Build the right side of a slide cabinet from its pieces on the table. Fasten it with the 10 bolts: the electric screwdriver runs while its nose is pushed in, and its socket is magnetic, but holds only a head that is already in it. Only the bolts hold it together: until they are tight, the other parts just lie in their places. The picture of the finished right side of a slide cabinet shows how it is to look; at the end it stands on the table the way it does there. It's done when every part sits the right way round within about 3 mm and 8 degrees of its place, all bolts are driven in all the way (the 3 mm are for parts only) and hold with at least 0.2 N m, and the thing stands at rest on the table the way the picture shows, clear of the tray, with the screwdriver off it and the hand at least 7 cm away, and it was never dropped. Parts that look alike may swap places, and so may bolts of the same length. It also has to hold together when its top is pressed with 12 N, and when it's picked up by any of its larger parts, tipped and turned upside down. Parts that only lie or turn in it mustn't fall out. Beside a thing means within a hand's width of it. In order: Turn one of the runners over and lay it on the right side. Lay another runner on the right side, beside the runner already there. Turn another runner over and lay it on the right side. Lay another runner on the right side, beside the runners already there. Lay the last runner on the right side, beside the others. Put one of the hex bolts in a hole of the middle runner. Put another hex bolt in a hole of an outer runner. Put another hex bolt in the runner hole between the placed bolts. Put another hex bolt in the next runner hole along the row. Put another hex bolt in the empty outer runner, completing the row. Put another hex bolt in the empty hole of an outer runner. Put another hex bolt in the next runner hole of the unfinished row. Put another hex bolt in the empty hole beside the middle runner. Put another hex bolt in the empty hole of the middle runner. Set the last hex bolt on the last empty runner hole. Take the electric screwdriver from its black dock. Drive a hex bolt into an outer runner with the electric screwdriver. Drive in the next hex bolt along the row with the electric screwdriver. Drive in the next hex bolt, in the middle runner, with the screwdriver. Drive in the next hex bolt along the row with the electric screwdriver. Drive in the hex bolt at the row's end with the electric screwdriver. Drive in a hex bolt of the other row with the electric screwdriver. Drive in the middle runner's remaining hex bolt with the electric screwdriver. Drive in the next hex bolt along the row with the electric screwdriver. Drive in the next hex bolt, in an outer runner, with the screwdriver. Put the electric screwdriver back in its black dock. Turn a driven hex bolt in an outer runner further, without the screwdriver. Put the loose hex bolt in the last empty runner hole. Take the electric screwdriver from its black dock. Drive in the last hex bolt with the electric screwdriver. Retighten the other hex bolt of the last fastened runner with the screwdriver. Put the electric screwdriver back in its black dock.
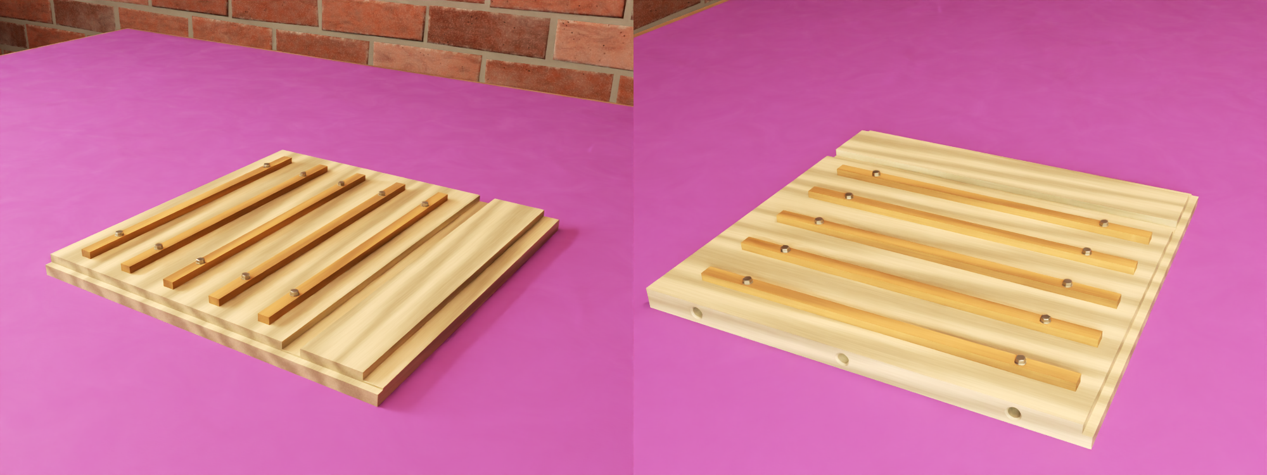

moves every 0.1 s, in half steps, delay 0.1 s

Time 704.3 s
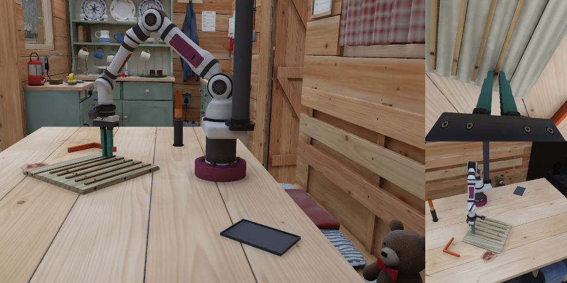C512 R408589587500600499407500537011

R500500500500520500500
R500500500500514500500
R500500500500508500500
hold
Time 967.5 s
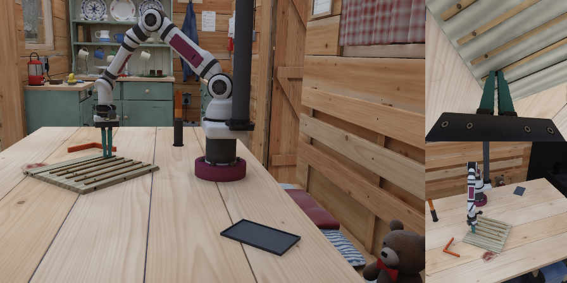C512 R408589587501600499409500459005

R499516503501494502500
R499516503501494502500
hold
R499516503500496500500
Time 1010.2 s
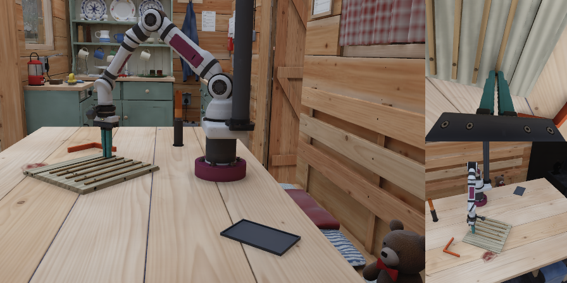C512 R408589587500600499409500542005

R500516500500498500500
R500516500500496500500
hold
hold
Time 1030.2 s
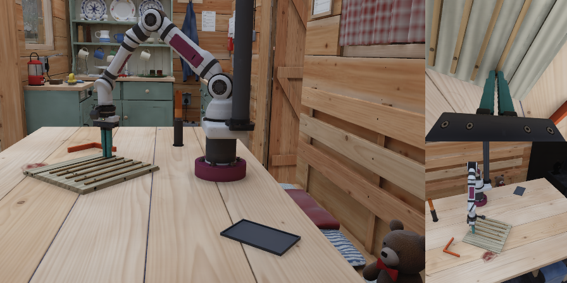C512 R408589587500600499404500528005

R500514500500498500500
hold
R500516500500498500500
hold
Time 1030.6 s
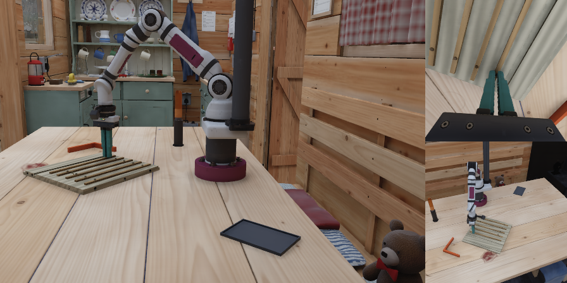C512 R408589587500600499404500528005

R500516500500498500500
hold
R500516500500496500500
hold
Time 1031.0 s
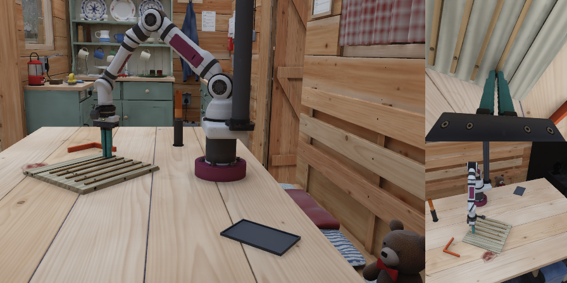C512 R408589587500600499404500527005

hold
hold
R500516500500498500500
hold
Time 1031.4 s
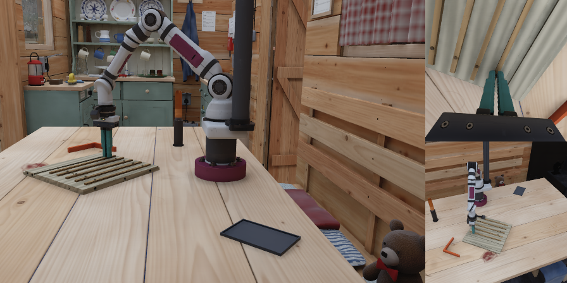C512 R408589587500600499403500526005

hold
R502516499500498500500
hold
R501516497500496500500
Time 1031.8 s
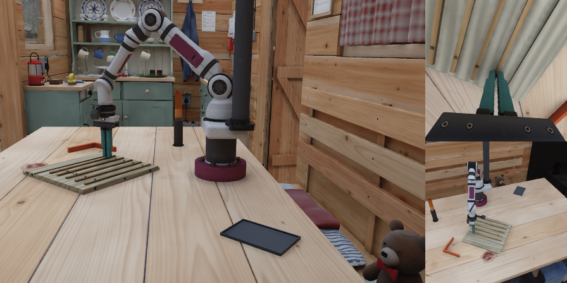C512 R408589587500600499403500526005

hold
hold
hold
R500514500
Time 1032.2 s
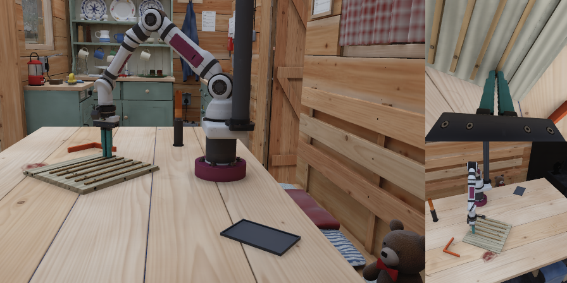C512 R408589587500600500403500524005

hold
R499516498
R499516498500496500500
hold
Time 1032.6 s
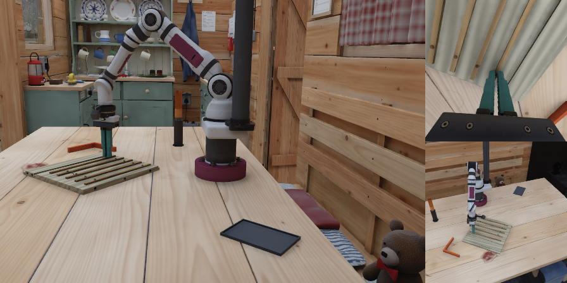C512 R408589587500600499403500524005

R500516500
hold
hold
R500516500498498501500
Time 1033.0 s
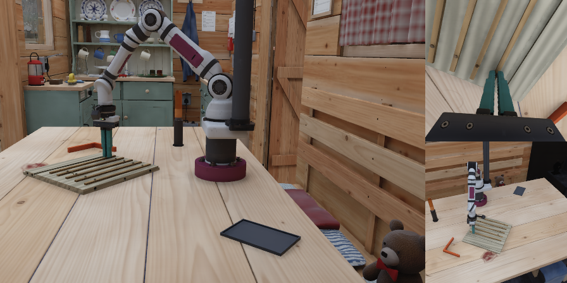C512 R408589587500600500403500523005

hold
hold
R500516500500498500500
hold
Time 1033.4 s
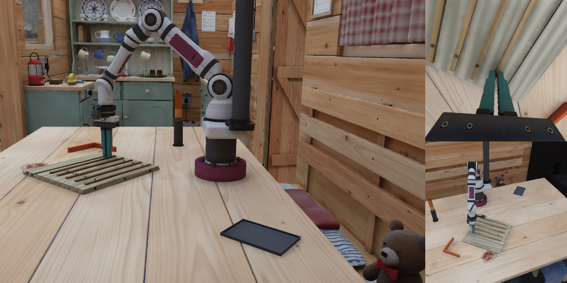C512 R408589587500600499403500523005

hold
R500516500500496500500
hold
hold
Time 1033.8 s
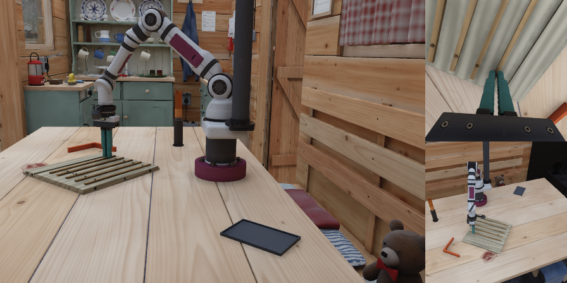C512 R408589587500600499402500522005

hold
hold
hold
hold
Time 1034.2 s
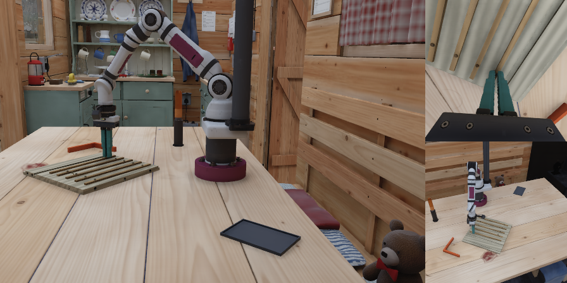C512 R408589587500600499402500521005

hold
hold
hold
hold
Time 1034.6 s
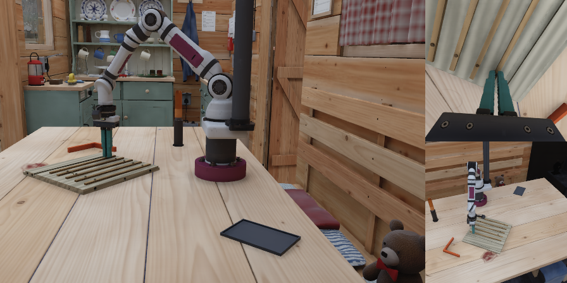C512 R408589587500600499402500521005

hold
hold
hold
R500516500500502500500
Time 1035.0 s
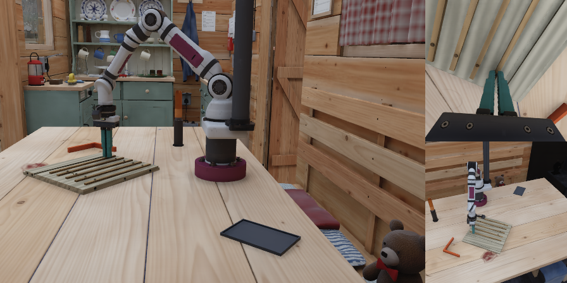C512 R408589587500600499402500521005

R500516500500510500500
R500516500500518500500
R500516500500522500500
R500516500500520500500
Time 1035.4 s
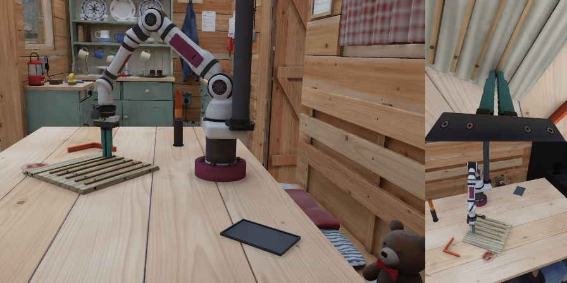C512 R408589587499600499404500529005

hold
hold
hold
hold
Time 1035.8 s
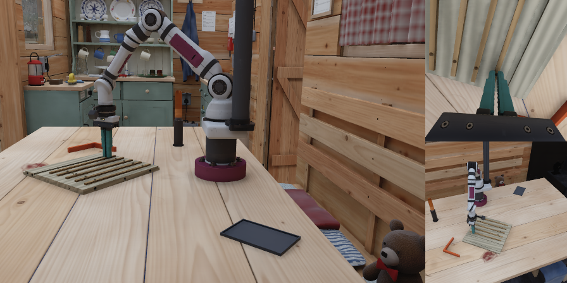C512 R408589587499600499406500535005

hold
hold
hold
hold
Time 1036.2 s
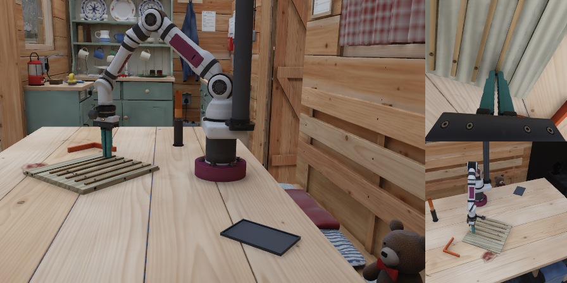C512 R408589587499600499406500535005

hold
hold
R500516500500498500500
hold
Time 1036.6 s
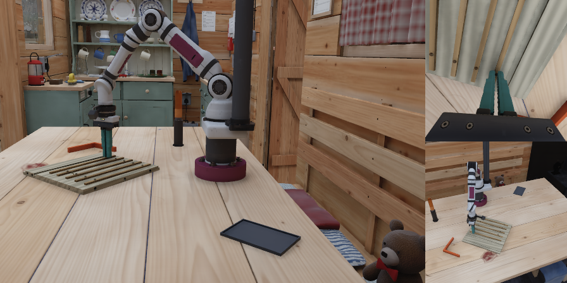C512 R408589587499600499406500535005

hold
hold
hold
hold
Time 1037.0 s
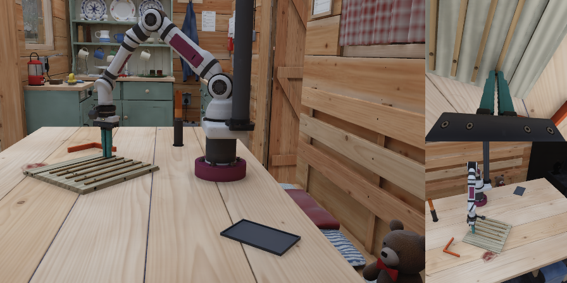C512 R408589587499600499406500535005

hold
R500516500500498500500
hold
hold
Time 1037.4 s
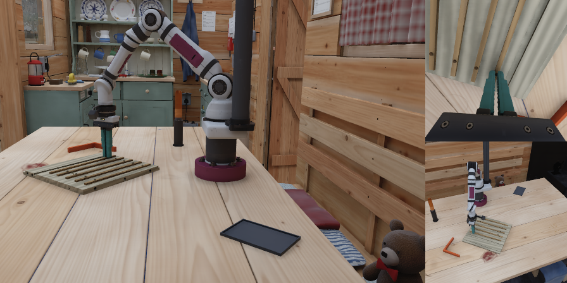C512 R408589587499600499406500535005

R502516499
hold
R502516499499498498500
hold
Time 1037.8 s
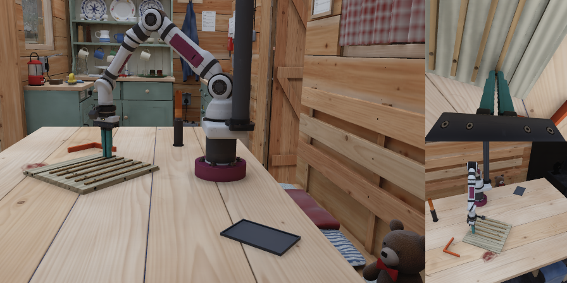C512 R408589587499600499406499534005

hold
R502516499500498500500
hold
hold
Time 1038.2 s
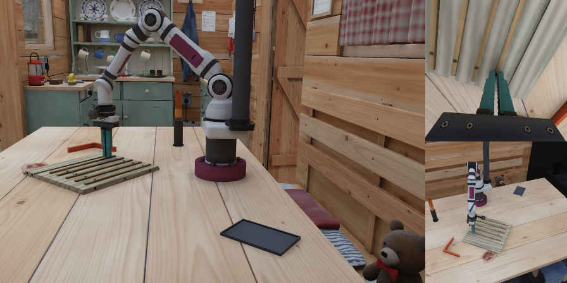C512 R408589587500600499406500534005

hold
R500516500
R499516498
R499516498500498500500
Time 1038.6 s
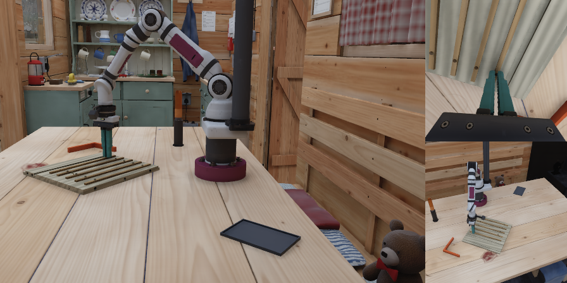C512 R408589587500600499406500533005

hold
hold
hold
R499514498
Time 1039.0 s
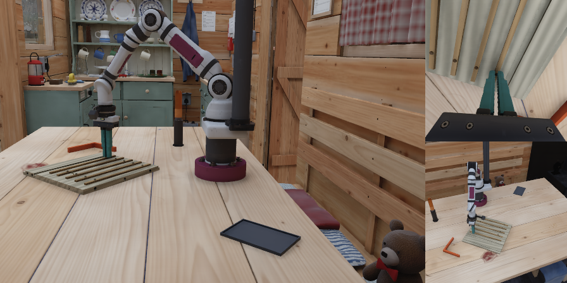C512 R408589587500600499406500533005

R500514500500498500500
hold
hold
R500516500500498500500
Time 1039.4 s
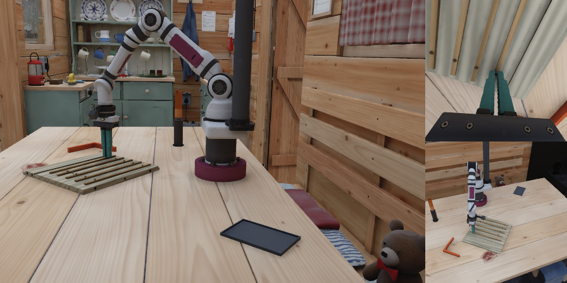C512 R408589587500600499405500533005

hold
hold
hold
R500516500500498500500
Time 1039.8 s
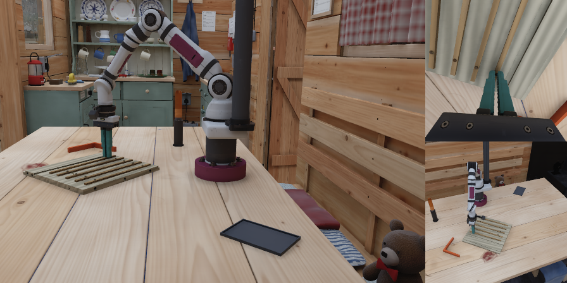C512 R408589587500600499405500532005

hold
hold
hold
R500516500500498500500
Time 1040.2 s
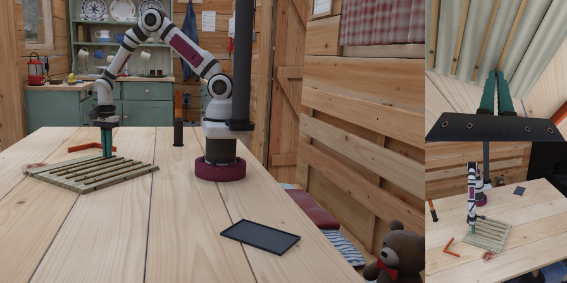C512 R408589587500600499405500532005

hold
hold
hold
hold
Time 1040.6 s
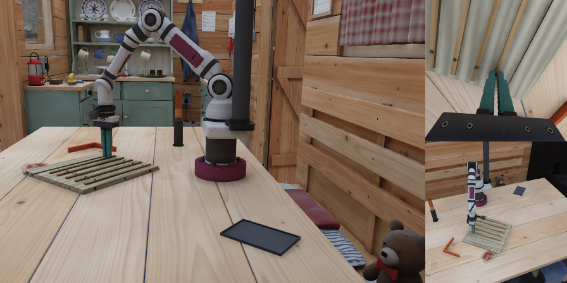C512 R408589587500600499405500531005

R500516500500498500500
hold
R502516499
hold
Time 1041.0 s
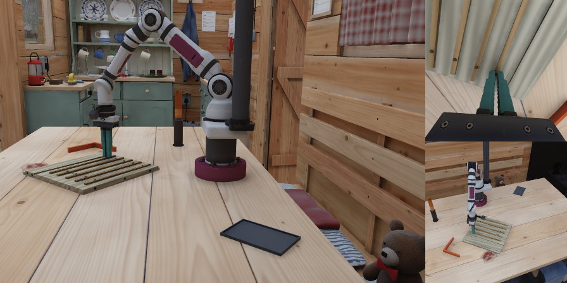C512 R408589587500600499405500531005

hold
hold
hold
R502516499499498498500
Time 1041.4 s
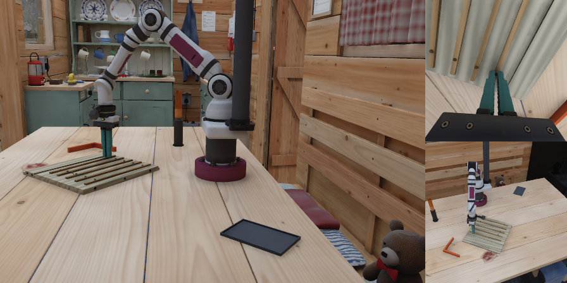C512 R408589587500600500405500531005

hold
hold
R501516497498498501500
hold
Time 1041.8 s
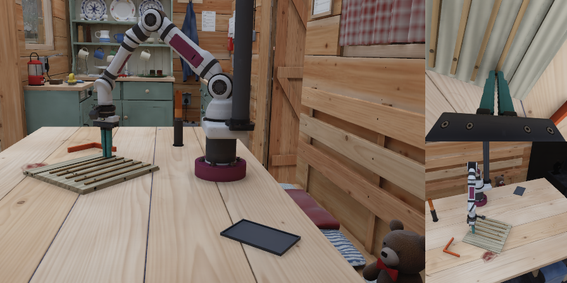C512 R408589587500600499405500530005

hold
R500516500
hold
R500516500500498500500
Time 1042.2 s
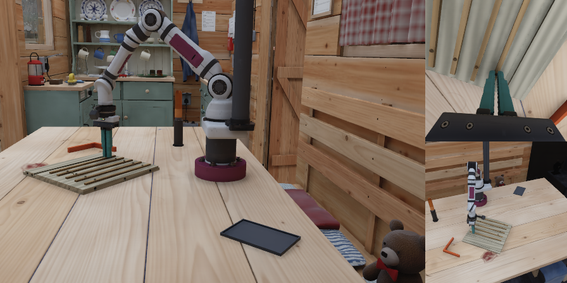C512 R408589587500600499405500530005

hold
hold
hold
hold
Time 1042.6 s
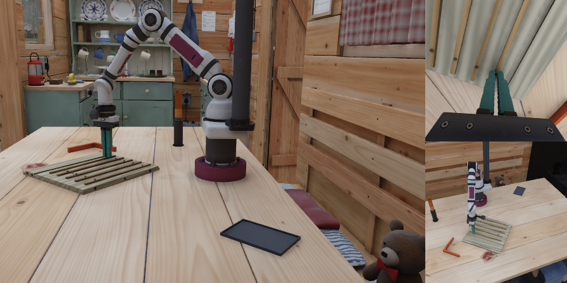C512 R408589587500600499404500530005

hold
hold
hold
hold
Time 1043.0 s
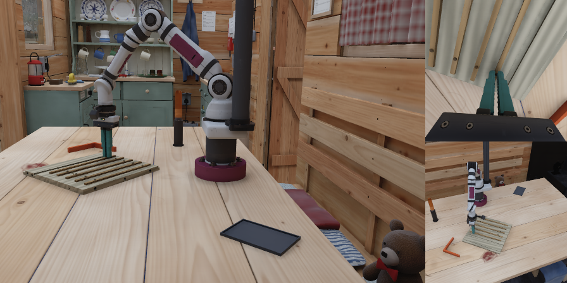C512 R408589587500600499404500529005

hold
hold
R501516502500502500500
hold
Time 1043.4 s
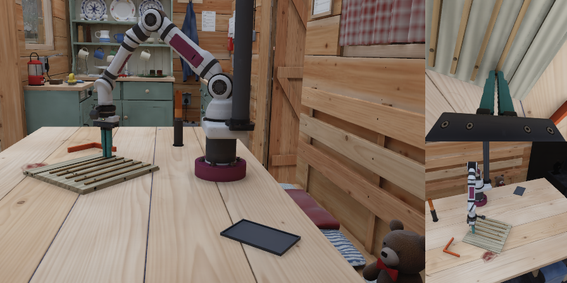C512 R408589587500600499404500529005

R501514502500502500500
hold
hold
hold
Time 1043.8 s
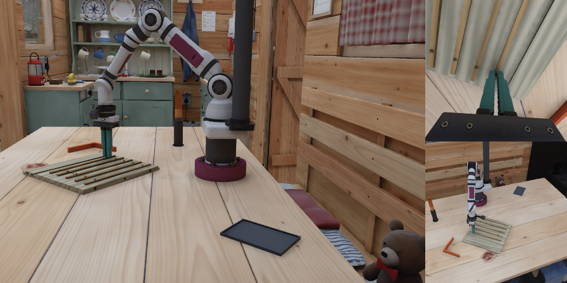C512 R408589587500600499405500530005

hold
hold
hold
hold
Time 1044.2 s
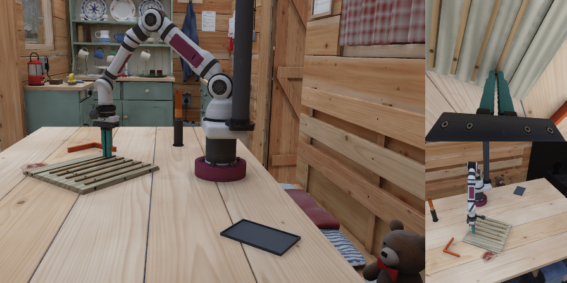C512 R408589587500600499405500531005

hold
hold
hold
hold
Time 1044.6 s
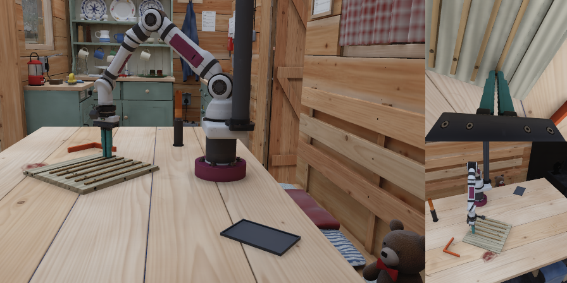C512 R408589587500600499405500531005

hold
hold
R501514502500498500500
hold
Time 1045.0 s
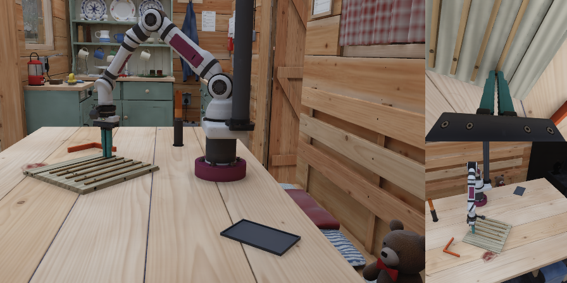C512 R408589587500600499405500531005

hold
hold
hold
hold
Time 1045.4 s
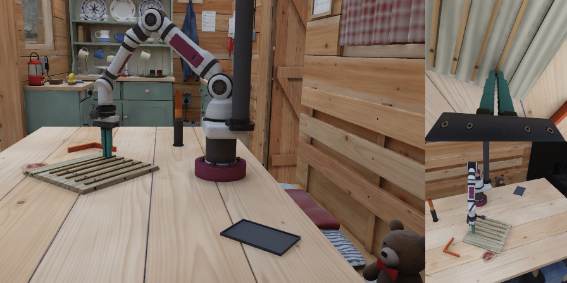C512 R408589587499600499405500530005

hold
hold
hold
R502514504
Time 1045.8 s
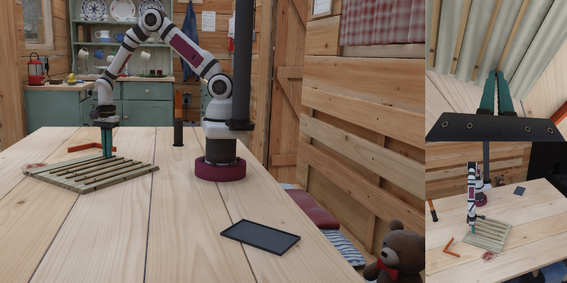C512 R408589587499600499405500530005

hold
hold
hold
R501514502502498499500
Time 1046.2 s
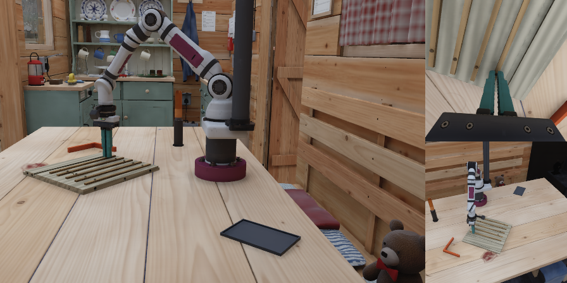C512 R408589587499600499405500530005

hold
hold
hold
hold
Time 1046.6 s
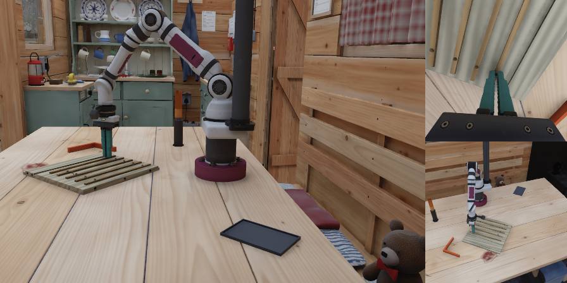C512 R408589587500600499404500529005

hold
hold
hold
hold
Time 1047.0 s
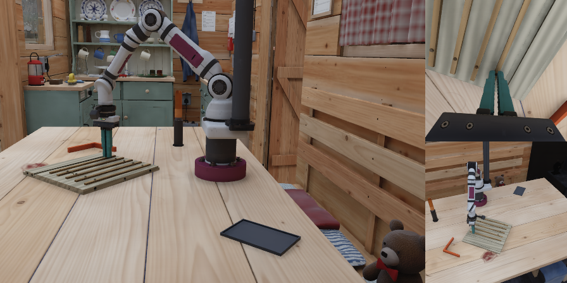C512 R408589587500600499404500529005

hold
hold
hold
R501514502500498500500
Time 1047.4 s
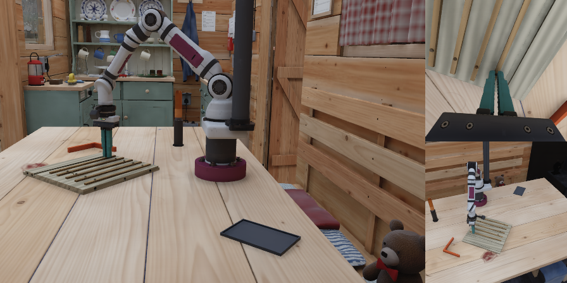C512 R408589587500600499404500529005

hold
R501516502
hold
hold
